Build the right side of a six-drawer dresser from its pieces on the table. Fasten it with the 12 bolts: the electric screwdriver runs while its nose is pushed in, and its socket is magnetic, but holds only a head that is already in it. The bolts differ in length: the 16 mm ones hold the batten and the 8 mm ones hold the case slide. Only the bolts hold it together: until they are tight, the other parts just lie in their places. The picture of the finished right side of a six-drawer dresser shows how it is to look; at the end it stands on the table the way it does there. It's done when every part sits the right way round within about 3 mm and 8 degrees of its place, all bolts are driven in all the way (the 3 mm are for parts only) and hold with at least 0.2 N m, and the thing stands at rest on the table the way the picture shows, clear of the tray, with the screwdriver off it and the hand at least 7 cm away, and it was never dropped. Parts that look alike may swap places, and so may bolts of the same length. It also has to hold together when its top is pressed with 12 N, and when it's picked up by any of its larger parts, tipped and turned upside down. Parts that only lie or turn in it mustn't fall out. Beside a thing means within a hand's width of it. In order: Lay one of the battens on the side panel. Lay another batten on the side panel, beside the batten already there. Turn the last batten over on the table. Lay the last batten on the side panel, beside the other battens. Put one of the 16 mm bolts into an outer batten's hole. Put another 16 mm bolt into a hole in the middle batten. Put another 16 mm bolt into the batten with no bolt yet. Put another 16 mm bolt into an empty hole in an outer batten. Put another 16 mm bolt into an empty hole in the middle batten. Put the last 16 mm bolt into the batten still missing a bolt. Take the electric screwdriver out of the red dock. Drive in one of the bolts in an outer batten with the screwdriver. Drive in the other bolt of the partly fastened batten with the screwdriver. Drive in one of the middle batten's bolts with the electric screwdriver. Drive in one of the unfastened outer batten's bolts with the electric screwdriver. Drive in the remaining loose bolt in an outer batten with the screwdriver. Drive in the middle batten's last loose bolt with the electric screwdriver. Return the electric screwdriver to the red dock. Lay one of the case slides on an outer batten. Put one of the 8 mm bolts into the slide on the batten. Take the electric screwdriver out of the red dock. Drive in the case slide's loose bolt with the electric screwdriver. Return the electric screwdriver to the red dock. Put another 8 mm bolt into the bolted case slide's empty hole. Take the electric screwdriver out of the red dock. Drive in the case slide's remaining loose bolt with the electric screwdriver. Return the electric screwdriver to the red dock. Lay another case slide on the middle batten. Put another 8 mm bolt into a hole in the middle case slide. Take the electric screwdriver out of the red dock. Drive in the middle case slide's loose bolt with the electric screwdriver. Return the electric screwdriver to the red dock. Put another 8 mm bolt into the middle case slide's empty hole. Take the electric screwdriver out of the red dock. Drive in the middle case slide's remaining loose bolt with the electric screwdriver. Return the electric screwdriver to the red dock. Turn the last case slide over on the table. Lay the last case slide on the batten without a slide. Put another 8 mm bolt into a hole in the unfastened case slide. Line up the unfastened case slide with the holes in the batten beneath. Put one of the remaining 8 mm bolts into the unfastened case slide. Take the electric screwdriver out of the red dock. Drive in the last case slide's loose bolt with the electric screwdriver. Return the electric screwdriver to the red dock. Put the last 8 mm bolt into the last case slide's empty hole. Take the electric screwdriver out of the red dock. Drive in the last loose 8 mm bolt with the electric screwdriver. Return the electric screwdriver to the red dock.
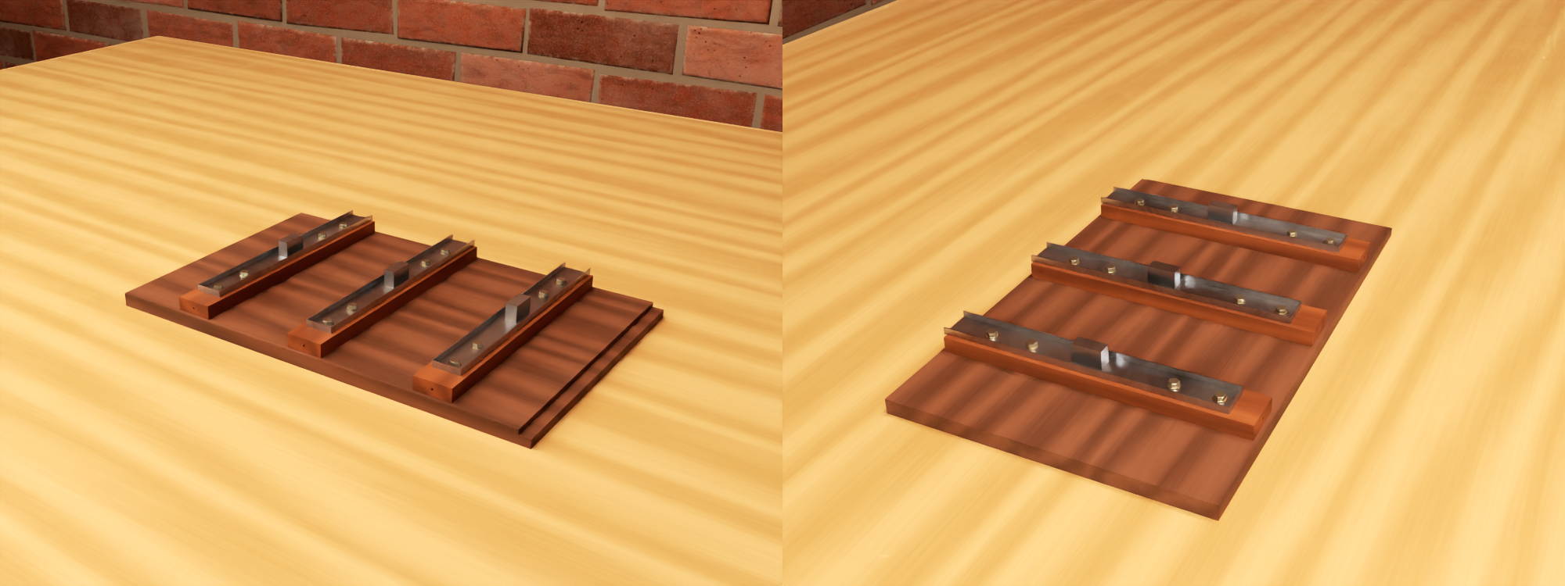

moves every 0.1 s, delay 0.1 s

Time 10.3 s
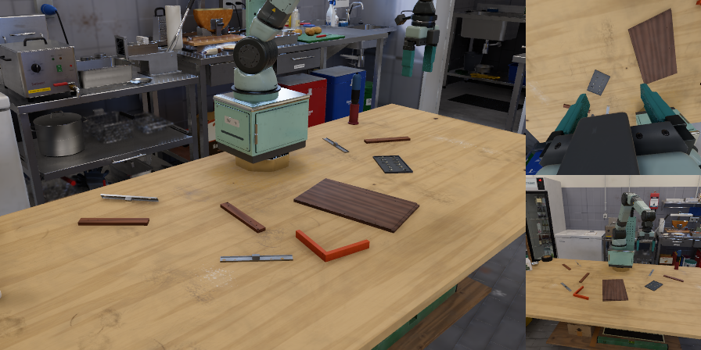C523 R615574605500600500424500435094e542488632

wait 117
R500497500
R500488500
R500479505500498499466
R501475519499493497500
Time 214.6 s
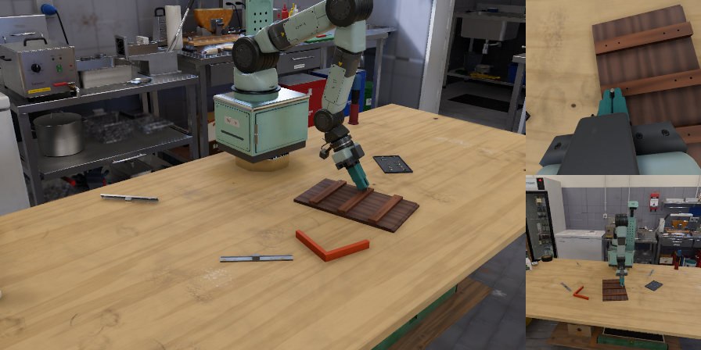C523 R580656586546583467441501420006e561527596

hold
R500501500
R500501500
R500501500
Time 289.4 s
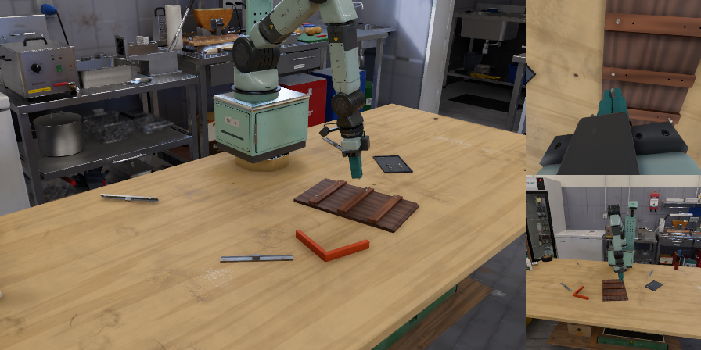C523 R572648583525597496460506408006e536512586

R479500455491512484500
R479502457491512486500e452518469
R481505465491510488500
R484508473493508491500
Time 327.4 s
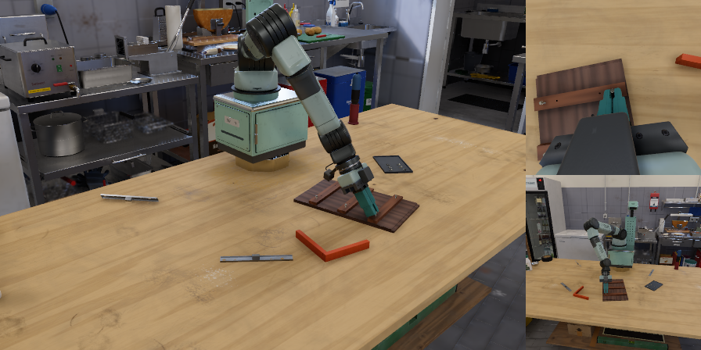C523 R578656544545583467440501420006e508538563

hold
hold
hold
hold
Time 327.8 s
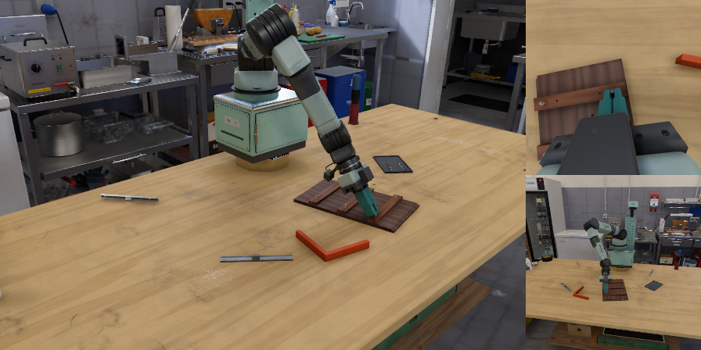C523 R578656544545583467440501420006e508538563

hold
hold
hold
R500501500500500500514
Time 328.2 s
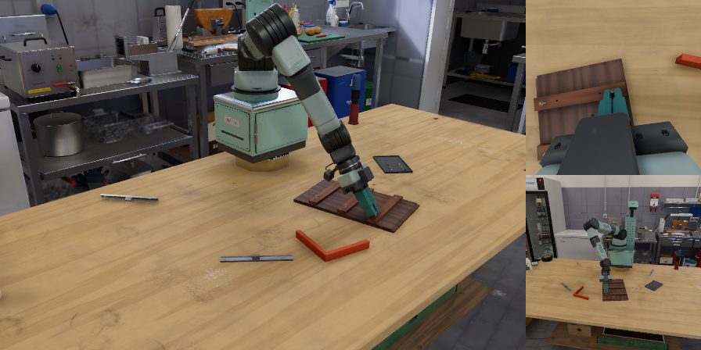C523 R578656544545583467440501420006e508538563

R500501500500500500510
R500500500
hold
hold
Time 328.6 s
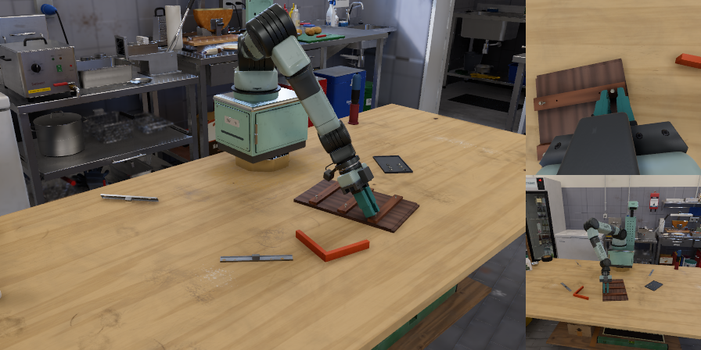C523 R578656544545583467440501420016e508538563

hold
hold
hold
hold
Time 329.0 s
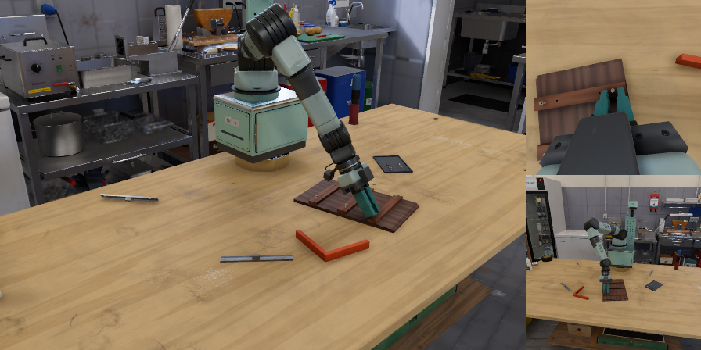C523 R578656544545583467440501420016e508538563

hold
hold
hold
hold
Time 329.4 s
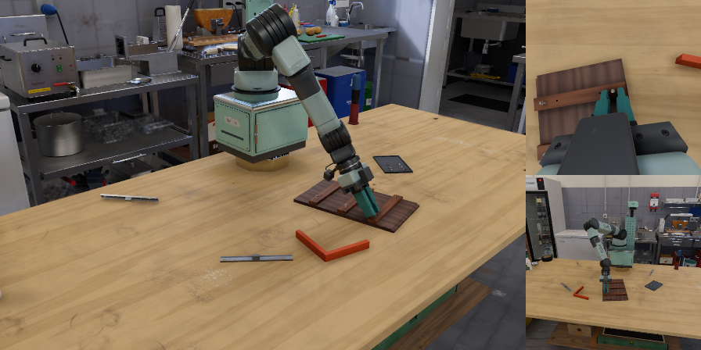C523 R578656544545583467440501420016e508538563

hold
hold
hold
hold
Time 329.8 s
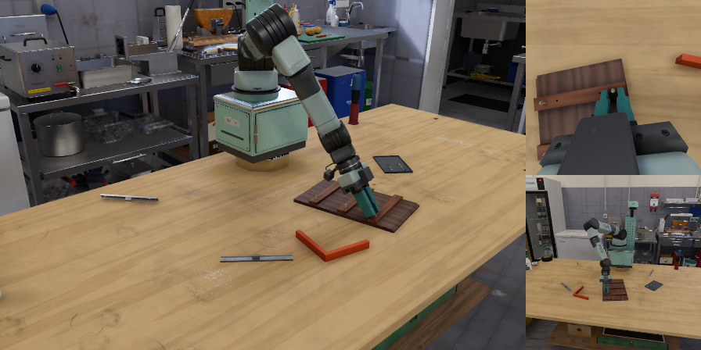C523 R578656544545583467440501420016e508538563

hold
hold
hold
hold
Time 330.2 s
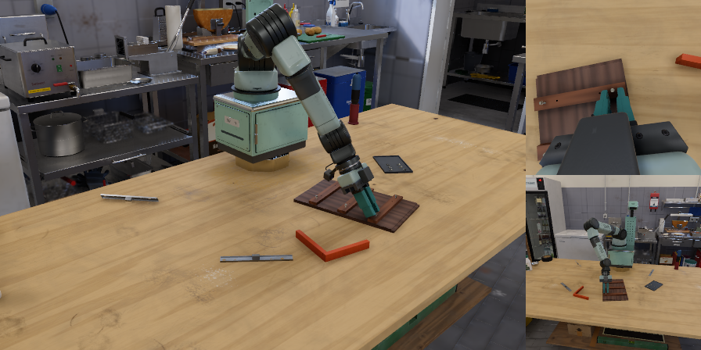C523 R578656544545583467440501420016e508538563

hold
hold
hold
hold
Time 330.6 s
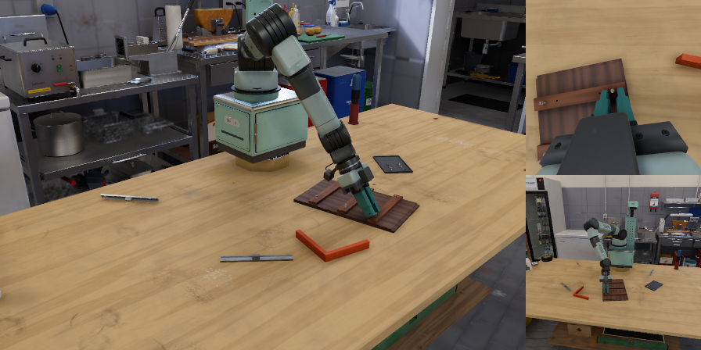C523 R578656544545583467440501420016e508538563

hold
hold
hold
hold
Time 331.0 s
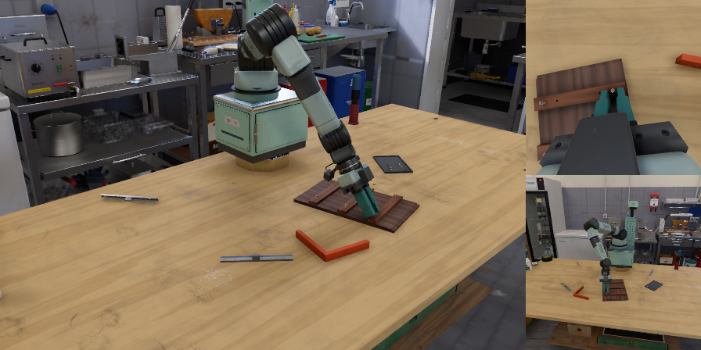C523 R578656544545583467440501420016e508538563

hold
hold
hold
hold
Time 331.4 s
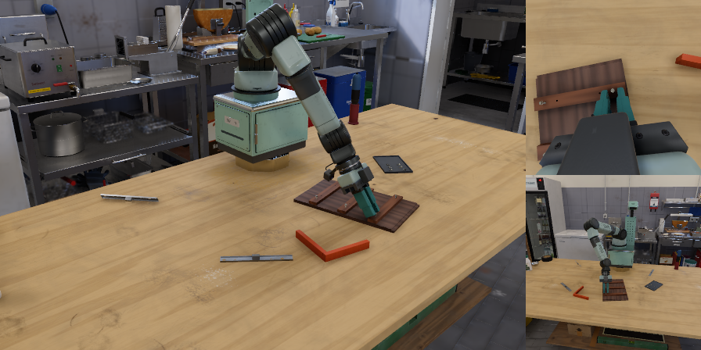C523 R578656544545583467440501420016e508538563

hold
hold
hold
hold
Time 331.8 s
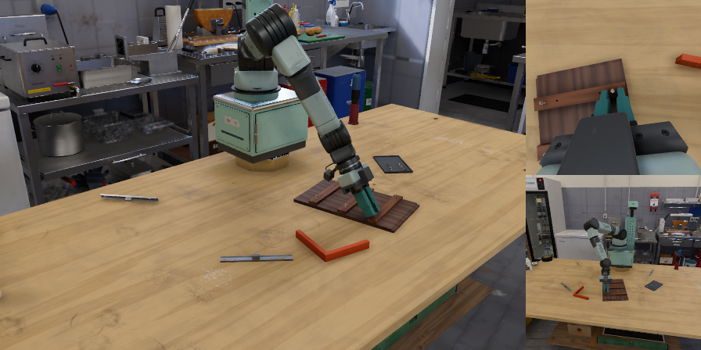C523 R578656544545583467440501420016e508538563

hold
hold
hold
hold
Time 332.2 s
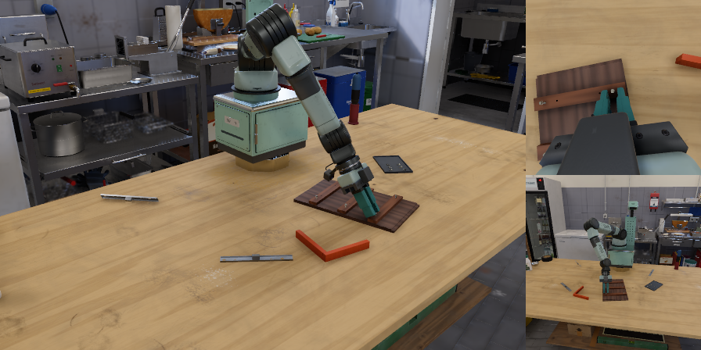C523 R578656544545583467440501420016e508538563

hold
hold
hold
hold
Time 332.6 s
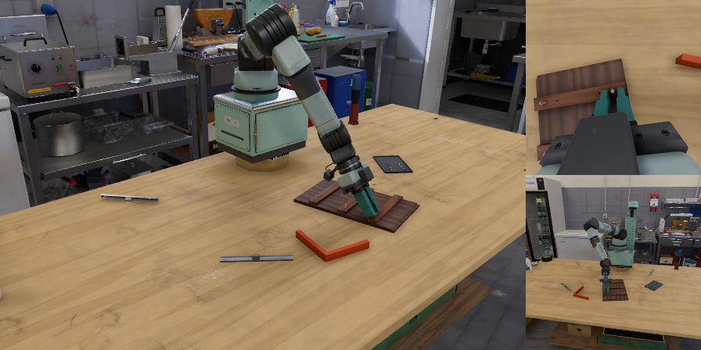C523 R578656544545583467440501420016e508538563

hold
hold
hold
hold
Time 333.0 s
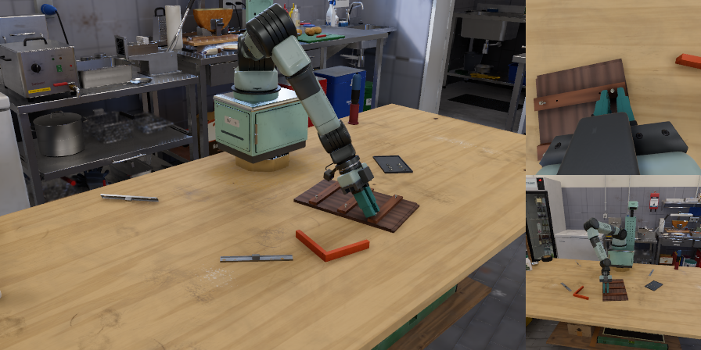C523 R578656544545583467440501420016e508538563

hold
hold
hold
hold
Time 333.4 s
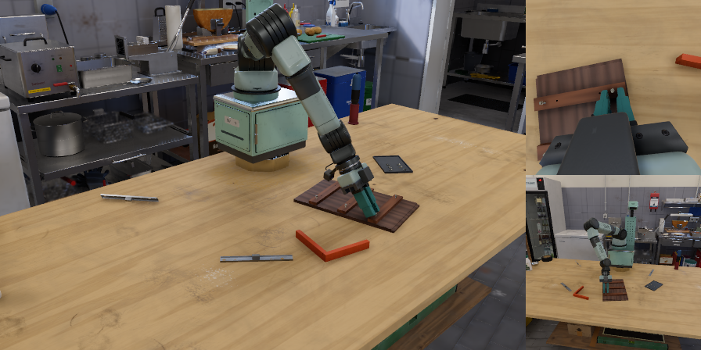C523 R578656544545583467440501420016e508538563

hold
hold
hold
hold
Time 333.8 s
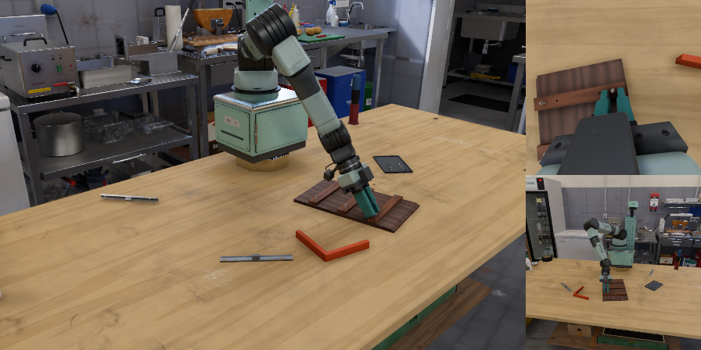C523 R578656544545583467440501420016e508538563

hold
hold
hold
hold
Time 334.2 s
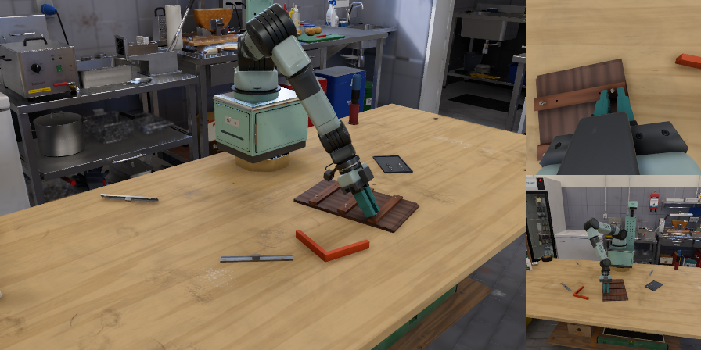C523 R578656544545583467440501420016e508538563

hold
hold
hold
hold
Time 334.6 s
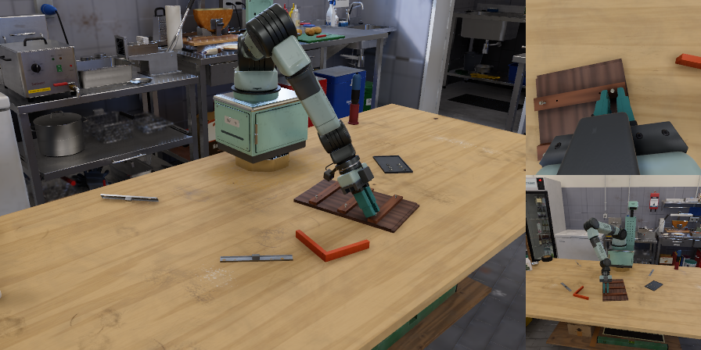C523 R578656544545583467440501420016e508538563

hold
hold
R500495500
R501484499
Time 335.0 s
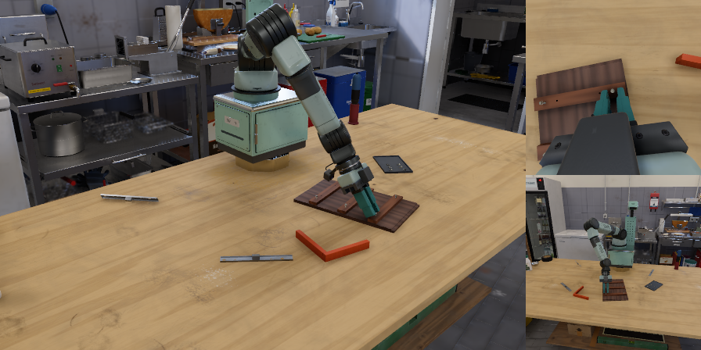C523 R578656544545583467440501420016e508538563

R502472503501499500500
R503461511501498501500
R505456519500496501540
R508460529501494502540
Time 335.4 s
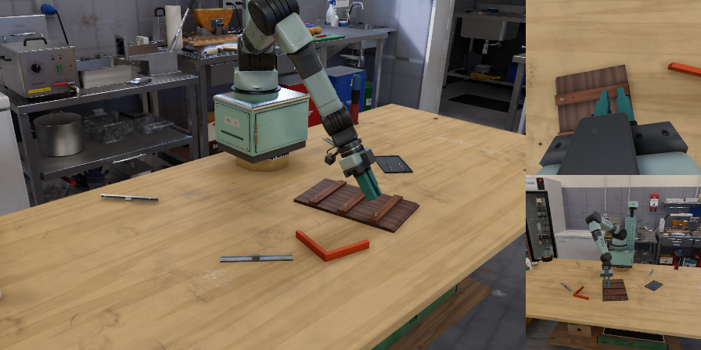C523 R579640549545583469442500418017e510521570

R511464538501492503540
R513466543501490503531e513462531
R512471543501489503500
R513475546501488503500
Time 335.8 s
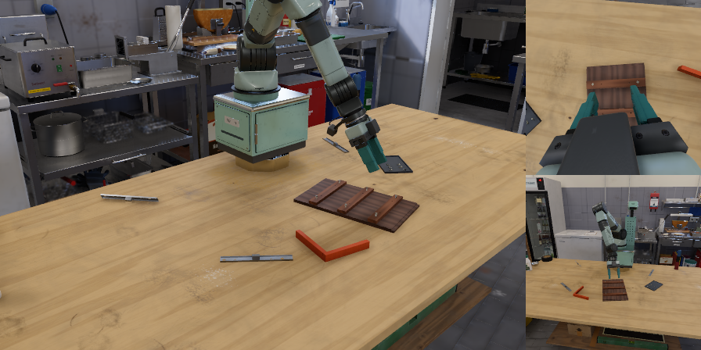C523 R584625566546586476455499411063e516505584

R512479546501488504500
R511480549501488504500
R510481551501487504500
R509483551501486504500
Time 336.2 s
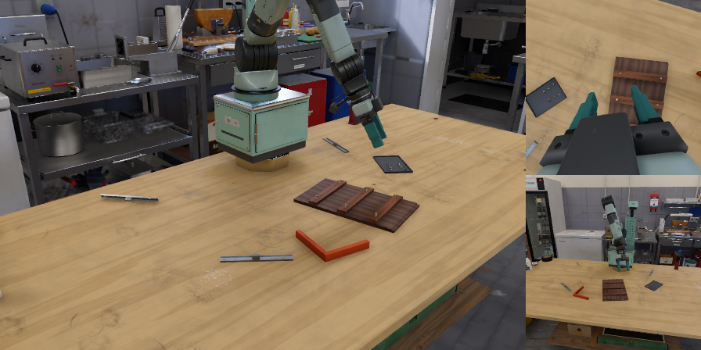C523 R589616587544589485472498404063e523493600

R509484551501485504500
R507487551501485505500
R507489552500484505500
R508490552500484505500
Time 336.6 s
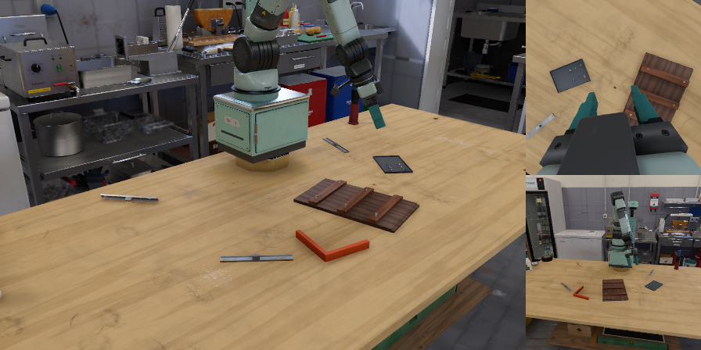C523 R592610610540592496495497400063e529486620

R508491551500484505500
R509491552499483505500
R508493551499483505500
R509493554499482505500
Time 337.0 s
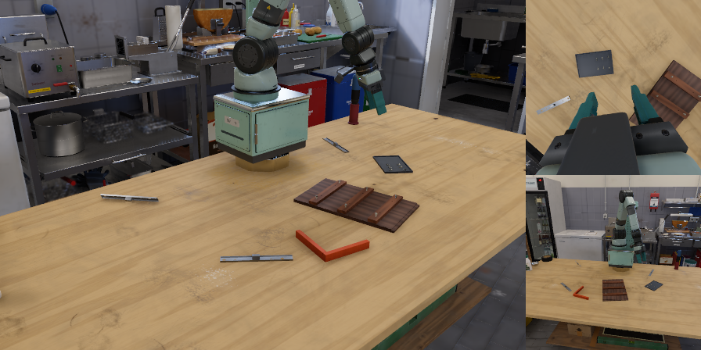C523 R596607632533594504519497402063e533483638

R510494555498482505500
R510496554498482505500
R510497552498483505500
R511495553498484504500
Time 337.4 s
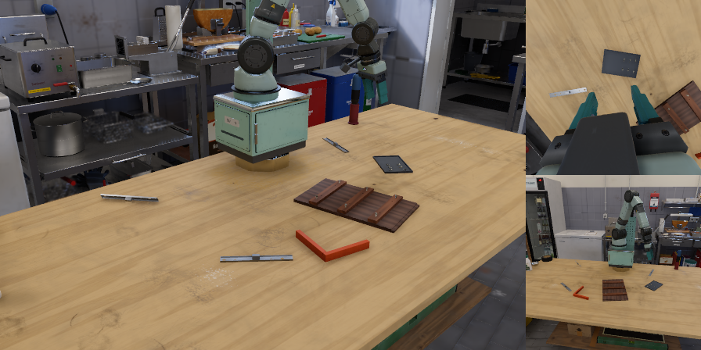C523 R600605656524597508545496411063e536483652

R510495552498484504500
R509496549498485504500e508506524
R509496549498485503500
R508497551498486503500
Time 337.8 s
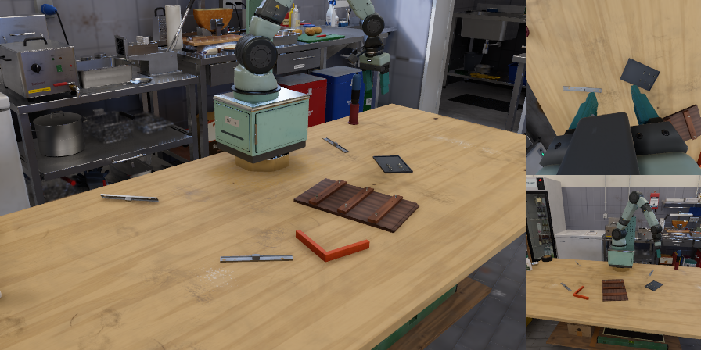C523 R604603677517598509564496423063e539486662

R506498553498486503500
R505499552498487503500e512510518
R505499552498487503500
R506499552498488502500
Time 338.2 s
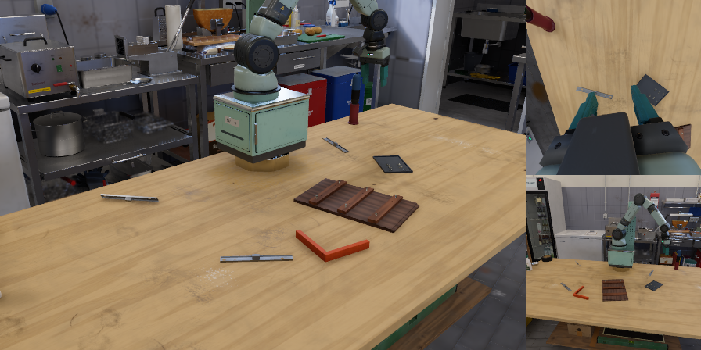C523 R607602700510599508578497438063e544490671

R505499553498488502500
R503500552498488502500
R501500553498489502500
R499499554498489502500
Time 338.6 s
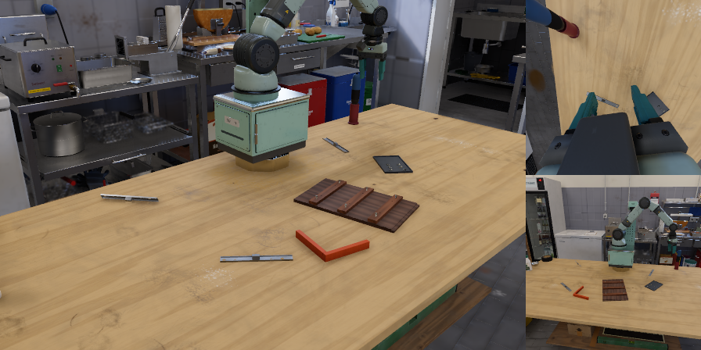C523 R608602723505600506588498453063e549497682

R498499553498489502500
R498501554498490501500
R497502554498491501500
R495503552498491501500
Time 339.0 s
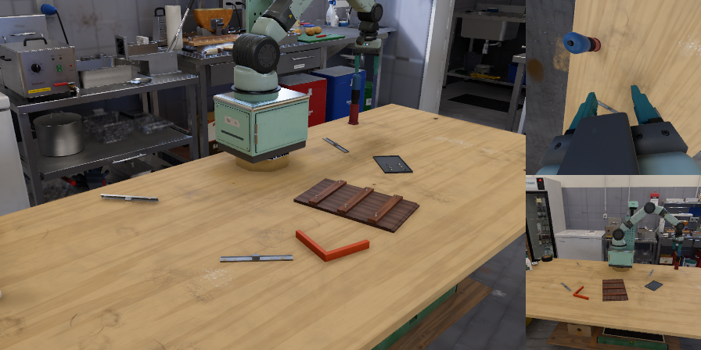C523 R607602747502600503594499467063e552508695

R494503547498491501500
R495503540498493501500
R496503531499495501500
R497506520500496500500
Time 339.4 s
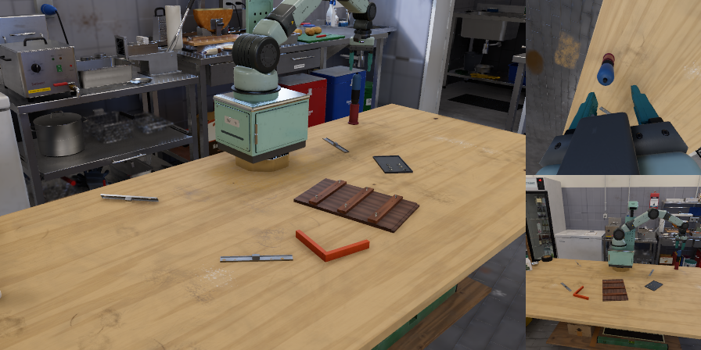C523 R605603765500600500597500477063e553520706

R498506510
R499504504
R500501501500500500500
hold
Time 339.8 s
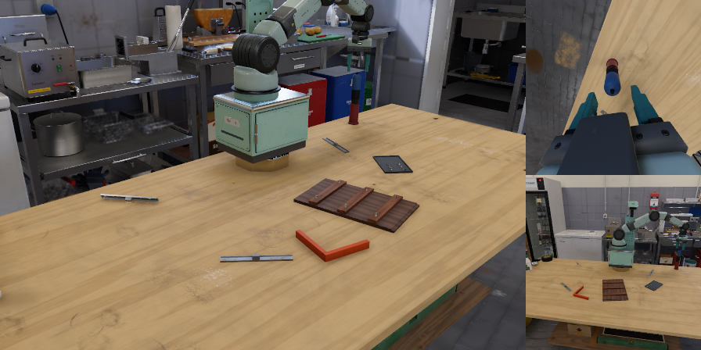C523 R604605767500600500598500479063e553522708

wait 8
R500501500
R499507501
R498516501
R498525501
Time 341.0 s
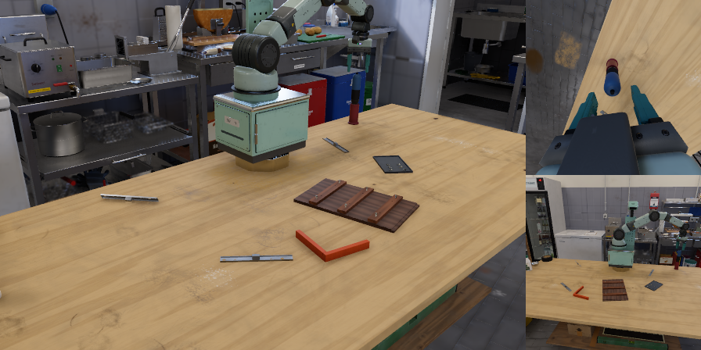C523 R604607768500600500598500479063e554523708

R499530500500500500487
R500530499
R501525499
R500520500
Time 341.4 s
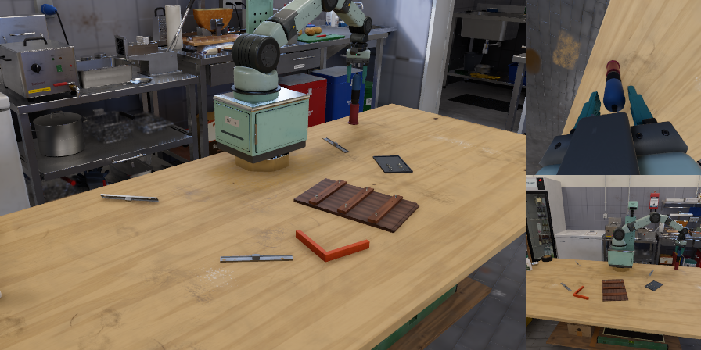C523 R604619767500600500598500479050e556529710

R500514501
R500508501
hold
hold
